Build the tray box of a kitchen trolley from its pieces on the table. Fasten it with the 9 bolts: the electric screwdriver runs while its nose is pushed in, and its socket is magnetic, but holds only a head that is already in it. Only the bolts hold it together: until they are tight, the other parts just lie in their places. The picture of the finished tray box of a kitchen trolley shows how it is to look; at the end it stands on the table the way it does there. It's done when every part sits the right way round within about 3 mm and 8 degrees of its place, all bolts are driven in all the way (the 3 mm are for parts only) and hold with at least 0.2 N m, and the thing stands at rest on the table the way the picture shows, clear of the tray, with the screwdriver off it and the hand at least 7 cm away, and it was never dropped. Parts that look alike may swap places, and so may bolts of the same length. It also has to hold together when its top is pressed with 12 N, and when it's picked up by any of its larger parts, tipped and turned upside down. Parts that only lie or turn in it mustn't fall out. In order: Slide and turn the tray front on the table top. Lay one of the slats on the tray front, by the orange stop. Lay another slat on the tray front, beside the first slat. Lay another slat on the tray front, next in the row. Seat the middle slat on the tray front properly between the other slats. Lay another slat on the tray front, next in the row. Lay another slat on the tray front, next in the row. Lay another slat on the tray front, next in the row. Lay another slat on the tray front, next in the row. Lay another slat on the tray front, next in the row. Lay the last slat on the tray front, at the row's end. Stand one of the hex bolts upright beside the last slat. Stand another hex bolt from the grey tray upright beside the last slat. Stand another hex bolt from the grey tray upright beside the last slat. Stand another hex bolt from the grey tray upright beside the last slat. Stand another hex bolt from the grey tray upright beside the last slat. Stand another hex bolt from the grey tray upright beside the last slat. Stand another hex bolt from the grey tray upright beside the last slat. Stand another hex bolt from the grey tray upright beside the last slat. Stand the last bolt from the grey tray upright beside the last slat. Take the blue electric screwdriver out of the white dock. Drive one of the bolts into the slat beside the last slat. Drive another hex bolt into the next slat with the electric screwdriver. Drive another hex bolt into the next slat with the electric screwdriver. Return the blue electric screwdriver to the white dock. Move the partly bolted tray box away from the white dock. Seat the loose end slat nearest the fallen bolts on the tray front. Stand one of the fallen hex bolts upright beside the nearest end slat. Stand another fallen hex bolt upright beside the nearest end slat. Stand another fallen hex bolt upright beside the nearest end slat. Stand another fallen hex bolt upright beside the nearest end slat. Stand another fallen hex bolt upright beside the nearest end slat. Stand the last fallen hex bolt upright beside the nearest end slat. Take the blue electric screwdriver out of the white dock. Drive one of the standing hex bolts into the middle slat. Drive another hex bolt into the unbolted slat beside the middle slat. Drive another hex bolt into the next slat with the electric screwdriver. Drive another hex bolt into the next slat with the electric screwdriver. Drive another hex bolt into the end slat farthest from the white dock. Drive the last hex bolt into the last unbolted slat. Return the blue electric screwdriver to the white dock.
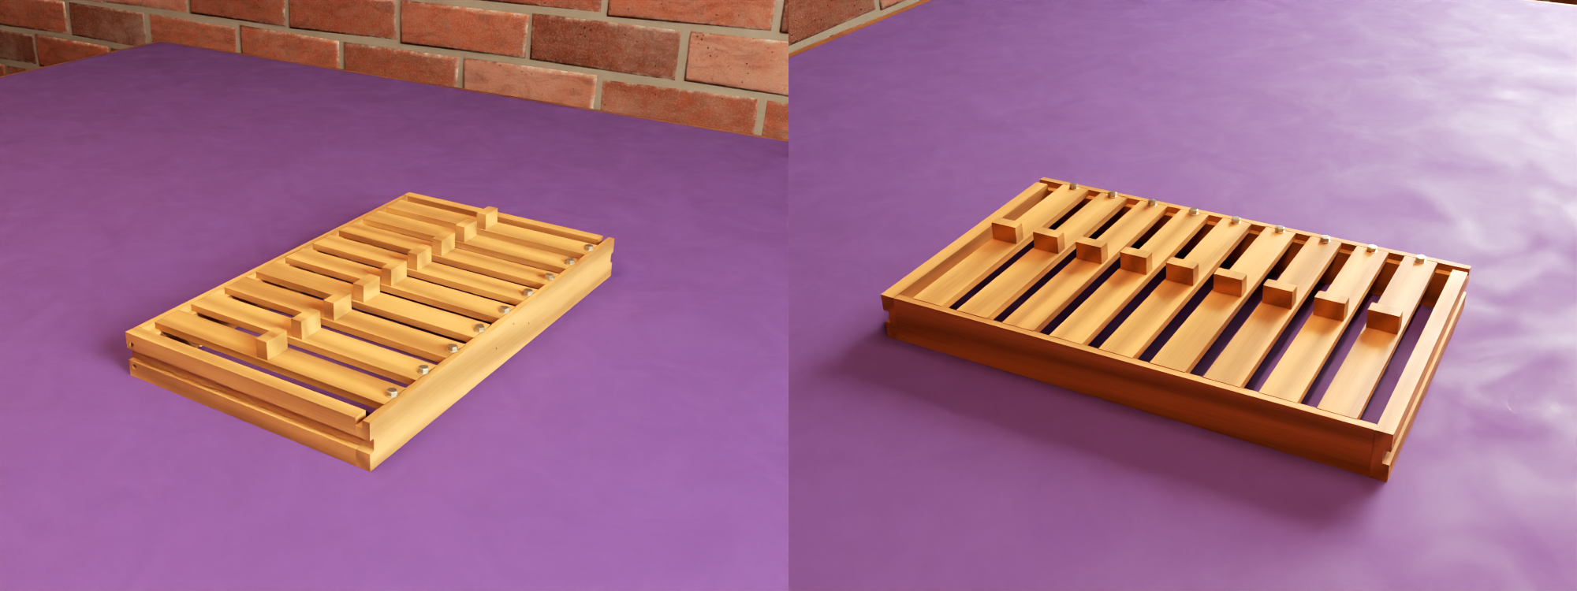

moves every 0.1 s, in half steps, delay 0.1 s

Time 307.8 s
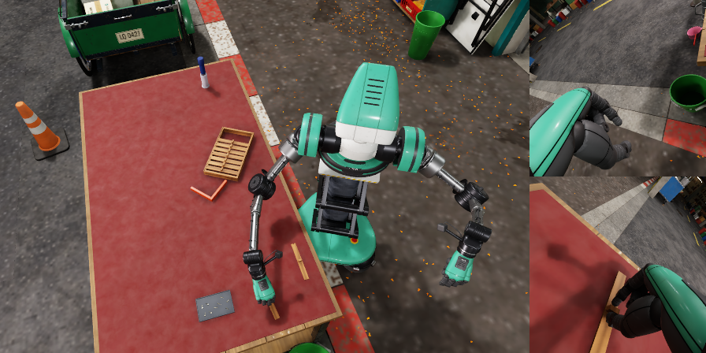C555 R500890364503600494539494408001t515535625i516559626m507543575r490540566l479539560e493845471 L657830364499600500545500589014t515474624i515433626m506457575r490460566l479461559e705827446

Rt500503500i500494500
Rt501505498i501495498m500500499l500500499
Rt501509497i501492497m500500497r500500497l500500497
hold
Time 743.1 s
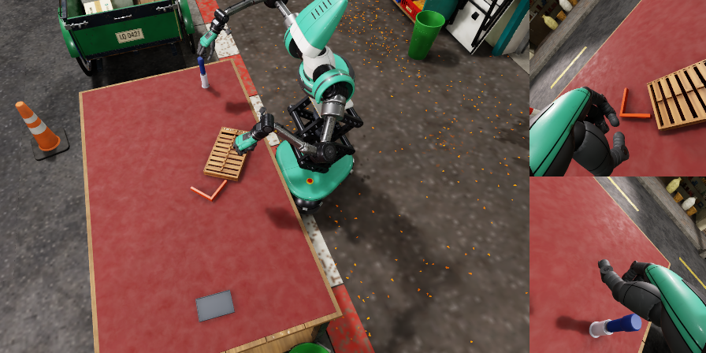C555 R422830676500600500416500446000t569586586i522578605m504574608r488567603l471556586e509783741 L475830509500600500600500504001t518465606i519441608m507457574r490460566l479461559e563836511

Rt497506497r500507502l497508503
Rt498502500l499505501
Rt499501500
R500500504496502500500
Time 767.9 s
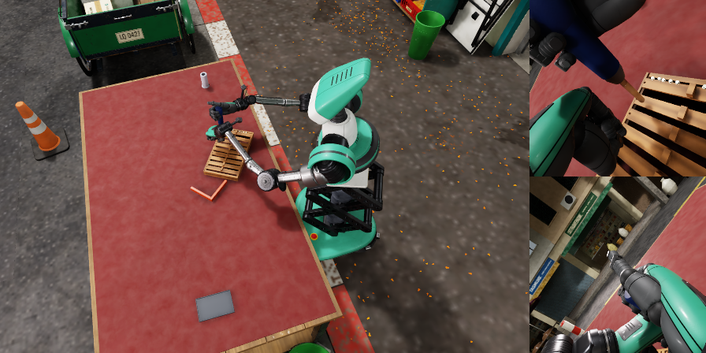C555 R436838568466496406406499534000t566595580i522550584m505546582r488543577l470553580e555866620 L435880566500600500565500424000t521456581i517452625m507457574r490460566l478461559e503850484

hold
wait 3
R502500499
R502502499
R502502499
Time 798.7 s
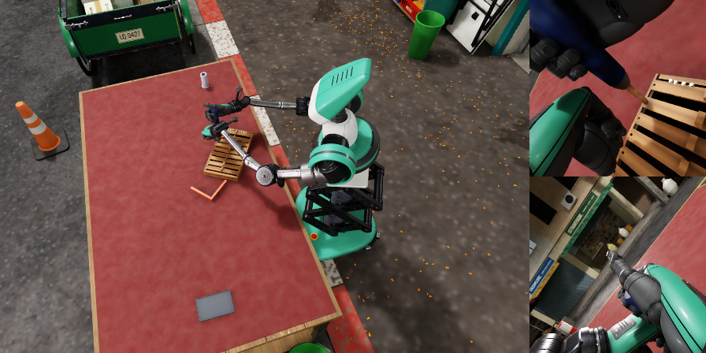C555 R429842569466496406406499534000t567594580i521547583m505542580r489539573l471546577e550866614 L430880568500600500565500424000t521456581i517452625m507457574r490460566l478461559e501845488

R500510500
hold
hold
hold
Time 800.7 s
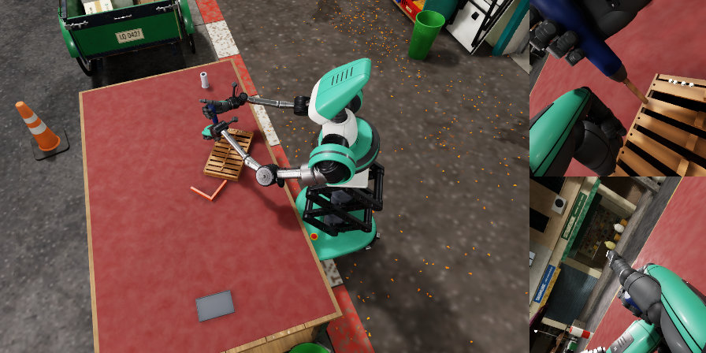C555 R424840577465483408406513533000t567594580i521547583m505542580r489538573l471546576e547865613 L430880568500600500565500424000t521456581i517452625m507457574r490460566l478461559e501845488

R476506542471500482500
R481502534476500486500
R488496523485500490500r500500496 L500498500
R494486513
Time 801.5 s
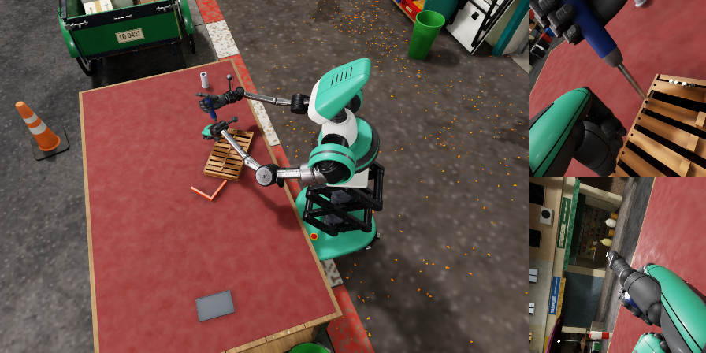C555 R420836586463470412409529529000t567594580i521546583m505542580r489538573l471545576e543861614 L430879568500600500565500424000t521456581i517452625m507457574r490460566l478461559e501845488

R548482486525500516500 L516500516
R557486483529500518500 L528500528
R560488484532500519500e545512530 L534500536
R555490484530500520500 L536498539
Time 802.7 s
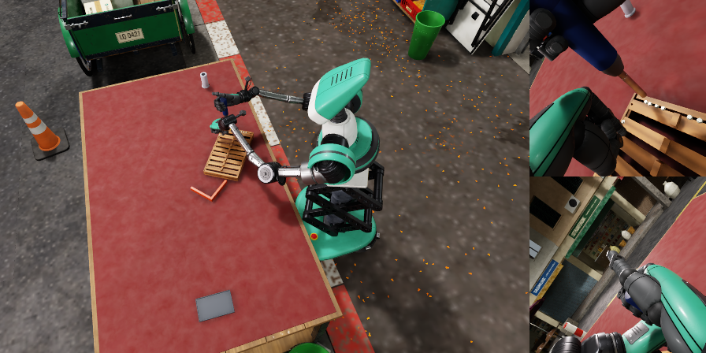C555 R441835580466494406406497534000t567594580i521546583m505541579r488538573l471545576e560867623 L439880578500600500565500424000t521456581i517452625m507457574r490460566l478461559e503847492

hold
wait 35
R500500500
R497508499
R492518498
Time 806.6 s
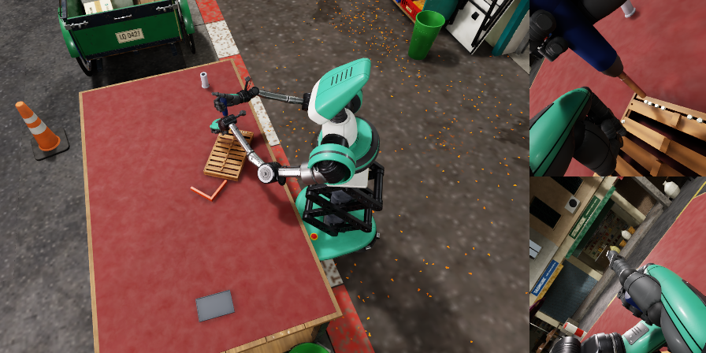C555 R440835580466494406406497534000t567594580i521546583m505541579r488538573l471545576e559867622 L439880578500600500565500424000t521456581i517452625m507457574r490460566l478461559e503847492

R492522498
R495518499
R500512500e502500499
R502506499
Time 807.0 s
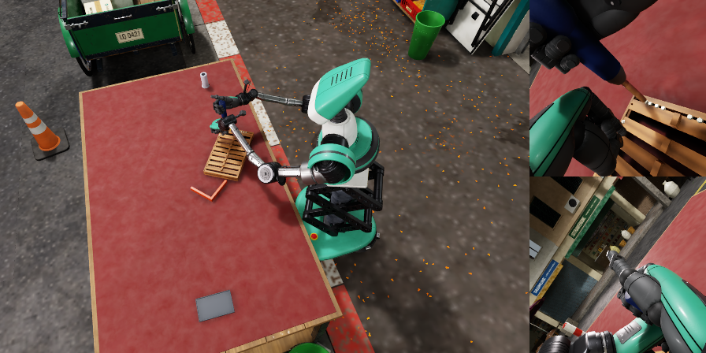C555 R439840580466493406406497534000t567594580i521546583m505541579r488538573l471545576e559868620 L439880578500600500565500424000t521456581i517452625m507457574r490460566l478461559e503847492

R502504499
R500504500
R500504500r500501496
R500506500
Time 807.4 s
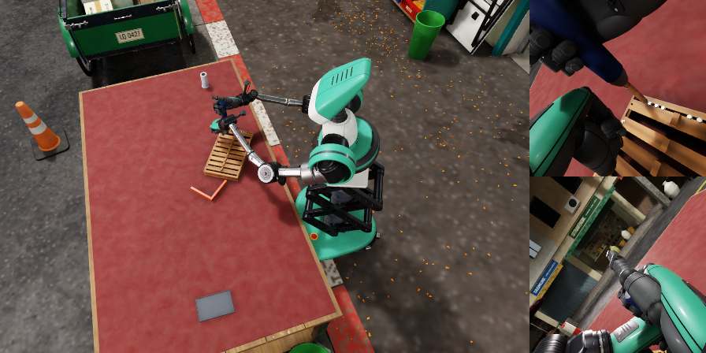C555 R439840580466494406406497534000t567594580i521546583m505541579r488538573l471545576e559869620 L440880578500600500565500424000t521456581i517452625m507457574r490460566l478461559e504847492

hold
R500504500
hold
hold
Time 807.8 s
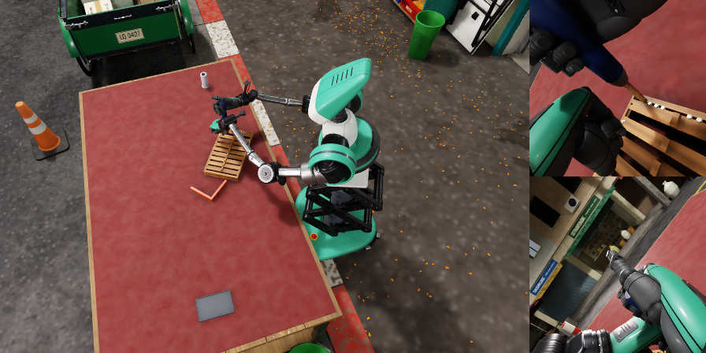C555 R439841580466494406406497534000t567594580i521546583m505541579r488538573l471545576e559869620 L440880578500600500565500424000t521456581i517452625m507457574r490460566l478461559e504847492

hold
hold
R500504500
R499506498
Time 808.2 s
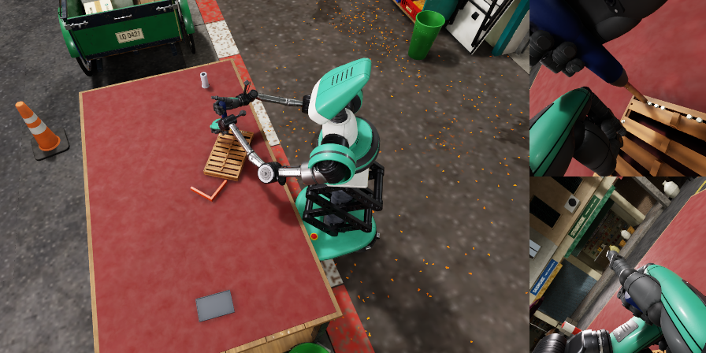C555 R439841580466494406406497534000t567594580i521546583m505541579r488538573l471545576e559868620 L440880578500600500565500424000t521456581i517452625m507457574r490460566l478461559e504847492

hold
R499508498
R500510500
hold
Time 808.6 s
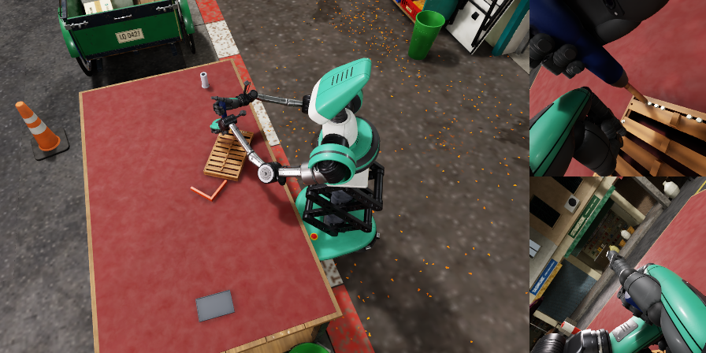C555 R438841579466495406406497534000t567594580i521546583m505541579r488538573l471545576e559869620 L440880578500600500565500424000t521456581i517452625m507457574r490460566l478461559e504847492

hold
hold
hold
hold
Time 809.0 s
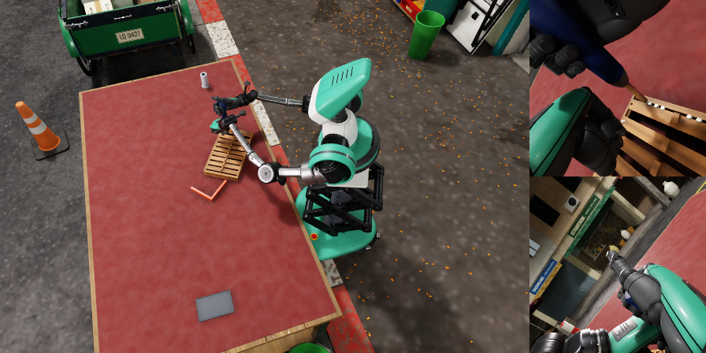C555 R439841579466495406406497534000t567594580i521546583m505541579r488538573l471545576e559869620 L440880578500600500565500424000t521456581i517452625m507457574r490460566l478461559e504847492

hold
hold
hold
R500506500
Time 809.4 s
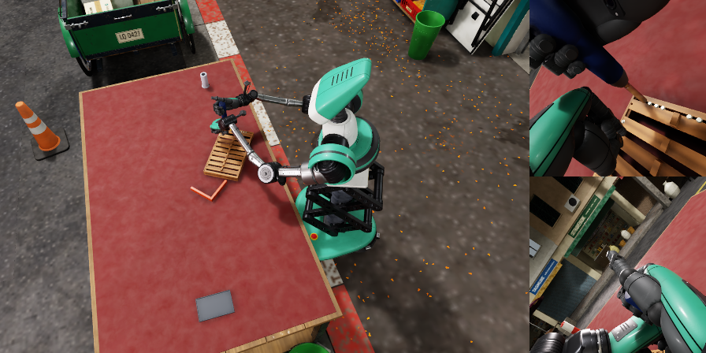C555 R439841579466495406406497534000t567594580i521546583m505541579r488538573l471545576e559869619 L440880578500600500565500424000t521456581i517452625m507457574r490460566l478461559e504847492

R500502500
R500496500
R501494502
R502494503
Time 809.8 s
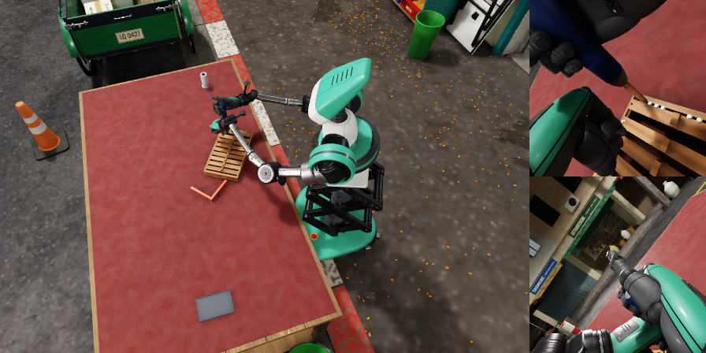C555 R439841579467495406406497534000t567594580i521546583m505541579r488538573l471545576e559868620 L440880578500600500565500424000t521456581i517452625m507457574r490460566l478461559e503847492

R502490503
R501486502
R503484501
R502486499
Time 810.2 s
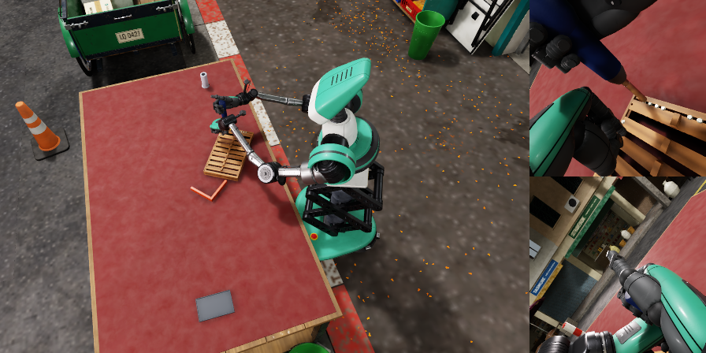C555 R439839580466494406406497534000t567594580i521546583m505541579r488538573l471545576e559868620 L439880578500600500565500424000t521456581i517452625m507457574r490460566l478461559e503847492

R500486500
R500486500
R502484499
R502484499
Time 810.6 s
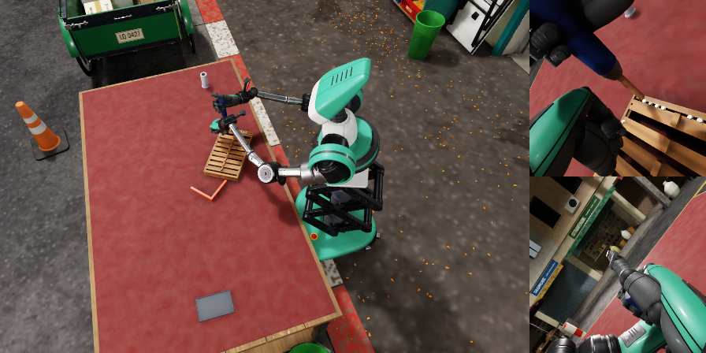C555 R439836580466494406406497534000t567594580i521546583m505541579r488538573l471545576e558867621 L439880578500600500565500424000t521456581i517452625m507457574r490460566l478461559e503847492

R500484500
R500486500
hold
R502496499
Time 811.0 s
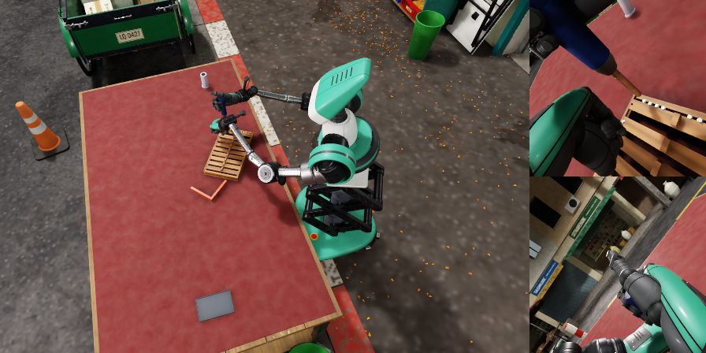C555 R439833580466494406406497534000t567594580i521546583m505541579r488538573l471545576e558866622 L439880578500600500565500424000t521456581i517452625m507457574r490460566l478461559e503847492

hold
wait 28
R500500500
R497510499
R496522500
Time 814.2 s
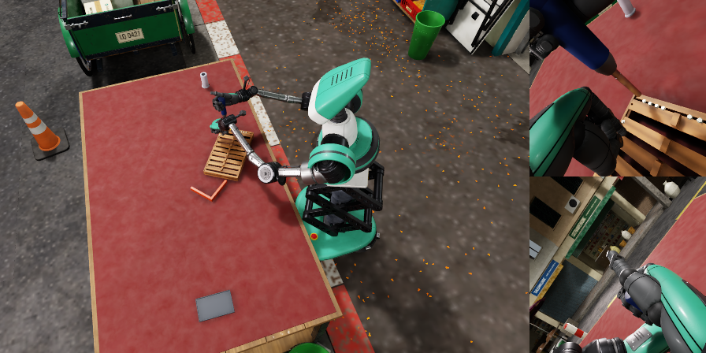C555 R438834580466494406406497534000t567594580i521546583m505541579r488538573l471545576e558866622 L439880578500600500565500424000t521456581i517452625m507457574r490460566l478461559e503847492

R497526499
R497524499
R500516500
R500508500
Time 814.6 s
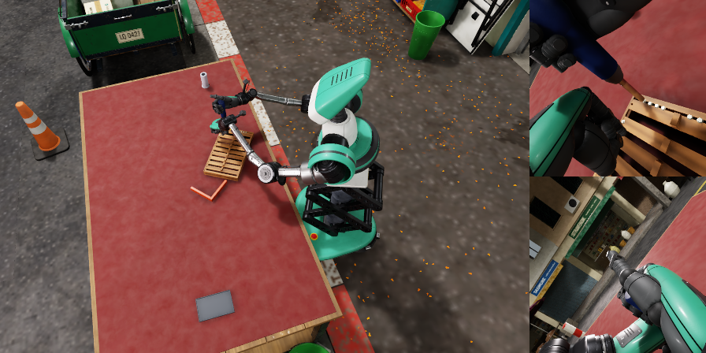C555 R438839580466493406406497534000t567594580i521546583m505541579r488538573l471545576e558868620 L439880578500600500565500424000t521456581i517452625m507457574r490460566l478461559e503847492

R502504499
R502504499
R502504499
R499504498
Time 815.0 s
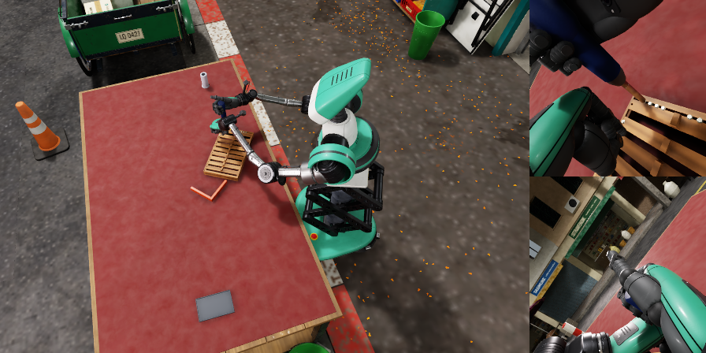C555 R438840580466494406406497534000t567594580i521546583m505541579r488538573l471545576e558869619 L439880578500600500565500424000t521456581i517452625m507457574r490460566l478461559e503847492

hold
R500500500
hold
hold
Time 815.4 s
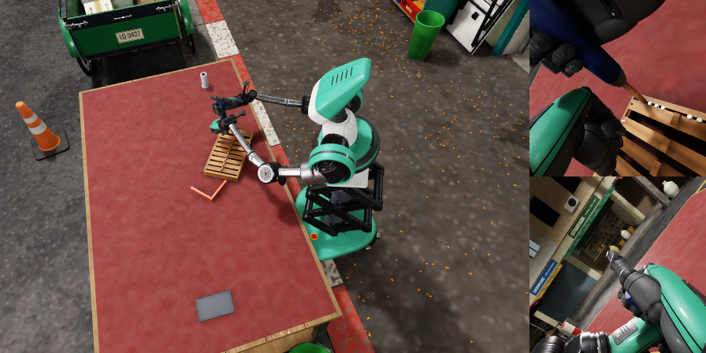C555 R437841580466494406406497534000t567594580i521546583m505541579r488538573l471545576e558869619 L439880578500600500565500424000t521456581i517452625m507457574r490460566l478461559e504847492

Rl500499499
hold
hold
R500504500
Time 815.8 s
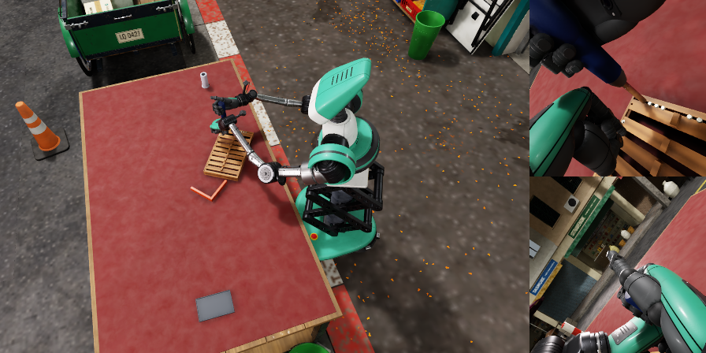C555 R438841580466494406406497534000t567594580i521546583m505541579r488538573l471545576e558869619 L440880578500600500565500424000t521456581i517452625m507457574r490460566l478461559e504847492

R499506498l500499498
R501508497
R501510497
hold
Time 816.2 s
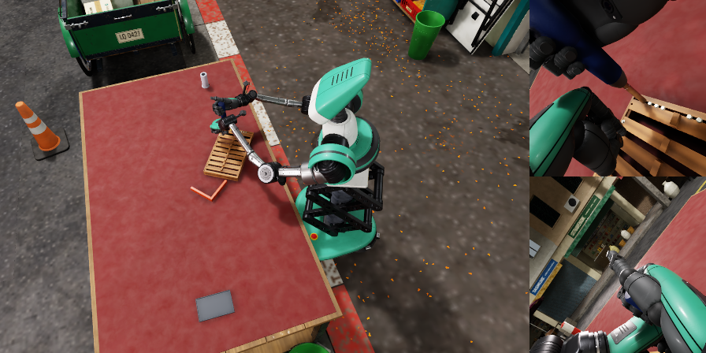C555 R438842579466495406406497534000t567594580i521546582m505541579r488538573l471544575e558869619 L440880578500600500565500424000t521456581i517452625m507457574r490460566l478461559e504847492

hold
Rm500501494
hold
hold
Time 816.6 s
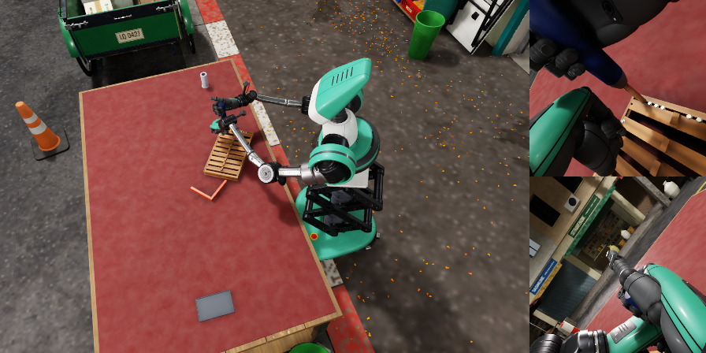C555 R438842579467495406406497534000t567594580i521546582m505541579r488538573l471544575e558869618 L440880578500600500565500424000t521456581i517452625m507457574r490460566l478461559e504847492

hold
hold
hold
hold
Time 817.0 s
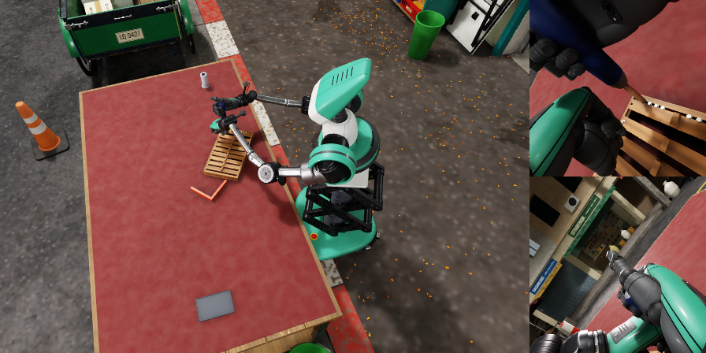C555 R438842579467495406406497534000t567594580i521546582m505541579r488538573l471544575e558869618 L440880578500600500565500424000t521456581i517452625m507457574r490460566l478461559e504847492

hold
R499502503
R499496503
R500494504
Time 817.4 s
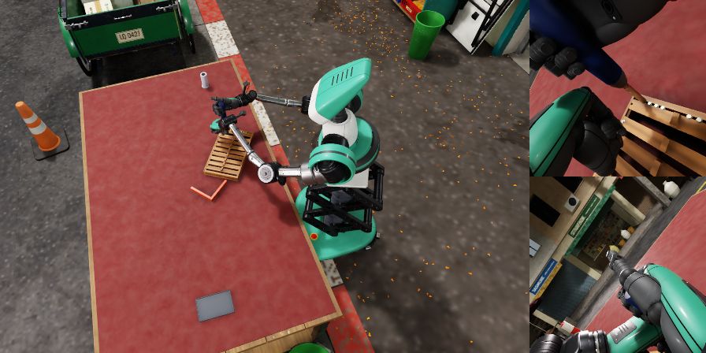C555 R437842579467495406406497534000t567594580i521546582m505541579r488538573l471544575e558869619 L440880578500600500565500424000t521456581i517452625m507457574r490460566l478461559e504847492

R502494503e502498508
R502492503
R501488502
R501482502
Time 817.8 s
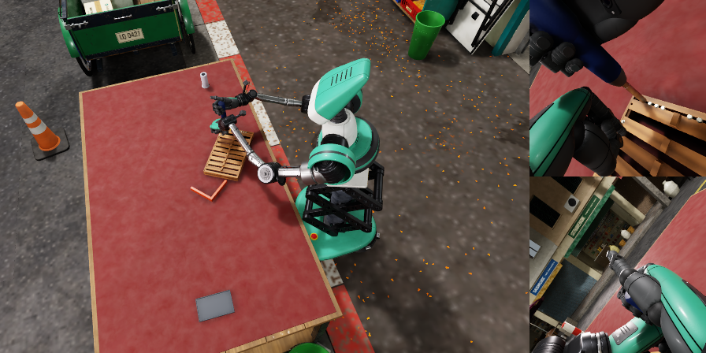C555 R437841580467494406406497534000t567594580i521546582m505541579r488538573l471544575e558868620 L439880578500600500565500424000t521456581i517452625m507457574r490460566l478461559e503848492

R503480501
R502482499
R500484500
R500482500
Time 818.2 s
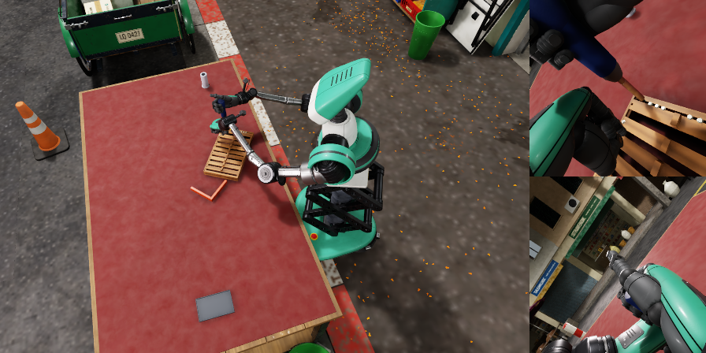C555 R438837580466493406406497534000t567594580i521546582m505541579r488538573l471544575e558867621 L439880578500600500565500424000t521456581i517452625m507457574r490460566l478461559e503847492

R502482499
R502482499
R502484499
hold
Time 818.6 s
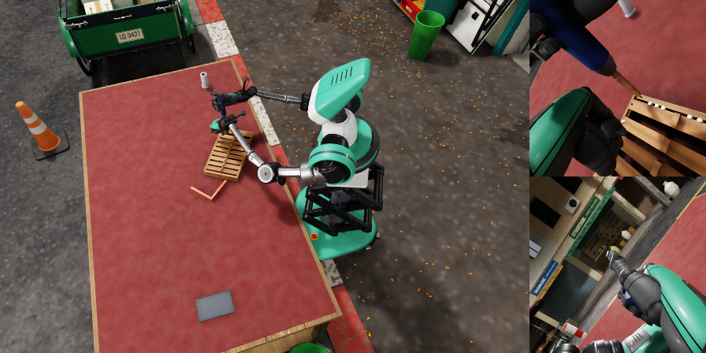C555 R438834580466493406406497534000t567594580i521546582m505541579r488538573l471544575e557866622 L439880578500600500565500424000t521456581i517452625m507457574r490460566l478461559e503847492

hold
hold
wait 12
R499496498 L498500497
R494496485 L489498481
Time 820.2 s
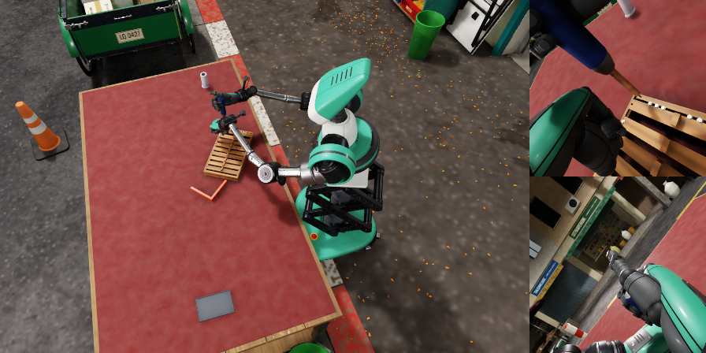C555 R438833580466494406406497534000t567594580i521546582m505541579r488538573l471544575e557866622 L439880578500600500565500424000t521456581i517452625m507457574r490460566l478461559e503847492

R485496467501500502500 L478498462
R473494446 L463500440
R466494434501500502500 L454500428
R469496435500502504500 L459500436
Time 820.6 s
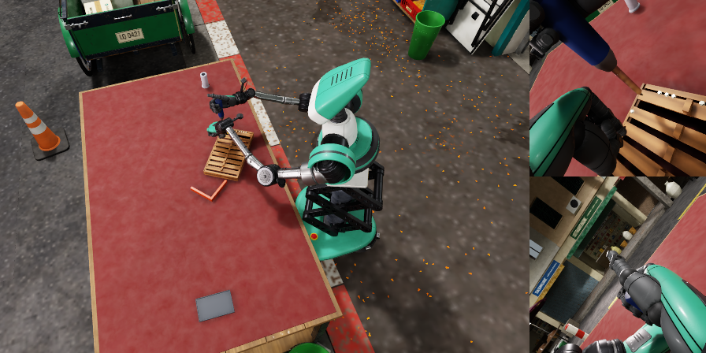C555 R434833574467493406406497534000t567594580i521546582m505541579r488538573l471544575e553865619 L435880571500600500565500424000t521456581i517452625m507457574r490460566l478461559e502848488

R475500445 L470500453
R486504469 L486498476
R494506490500500500500
R500506500 L501498502
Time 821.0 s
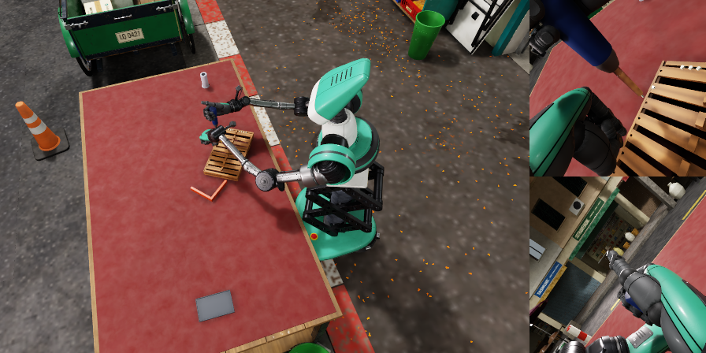C555 R429833562466492406406495534000t567594580i521546582m505541579r488538573l471544575e547865613 L428880560500600501565500424000t521456581i517452625m507457574r490460566l478461559e501847483

hold
R502498499
hold
hold
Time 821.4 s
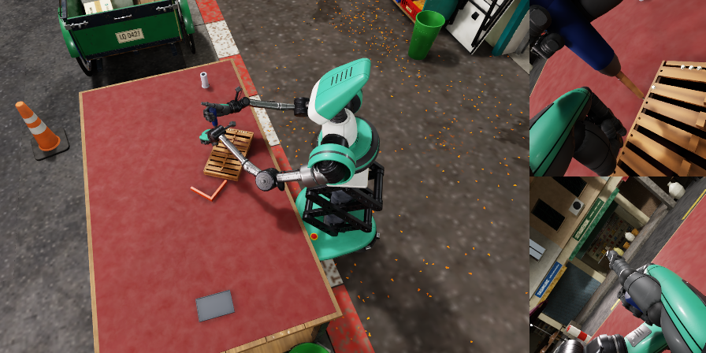C555 R429834562466492406406495534000t567594580i521546582m505541579r488538573l471544575e547866612 L428880560500600500565500424000t521456581i517452625m507457574r490460566l478461559e501847483

hold
hold
hold
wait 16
R502502499
